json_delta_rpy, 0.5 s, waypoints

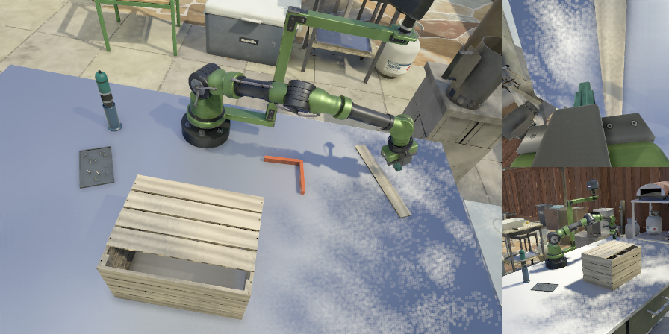R 61 662 61, -17 40 -90, 36 -82 -44, 0. Camera 820 168 840, -64 1 -77, -13 98 12

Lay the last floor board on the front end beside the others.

{"arm": {"position": {"x": 0.0, "y": 0.2, "z": -34.1}}}
